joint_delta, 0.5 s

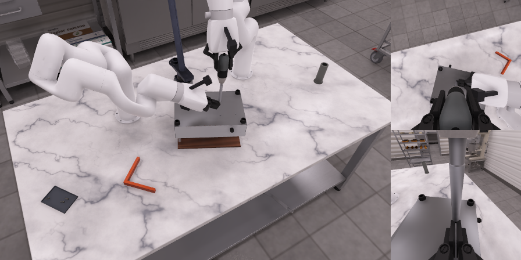R joints 91 -53 -82 163 -51 -3 -18, 392 -69 229, 30 82 -49, 94 -34 1, 2. L joints -34 -27 68 98 19 74 18, 402 -43 418, 32 -8 -94, -25 -97 0, 36. Camera 1110 -552 1049, -58 33 -75, 49 87 0

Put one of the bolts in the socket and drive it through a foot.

R500497499500499501499498 L504497496502500500499490
